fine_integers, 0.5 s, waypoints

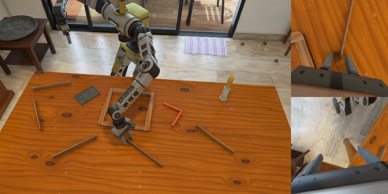R 336 -287 184, 0 0 -100, 17 99 0, 110. L 456 570 24, -6 34 -94, 98 19 0, 36. Base. Camera 795 1129 1171, -41 -49 -77, -77 64 0
33647,-28747,18377,2656,31279,8,11000,45611,57033,2365,-18183,-22005,-3285,3555,0,0,0

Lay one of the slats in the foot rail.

33645,-28748,18380,2654,31279,7,11000,45621,57032,2383,-18171,-22036,-3290,0,1,0,0
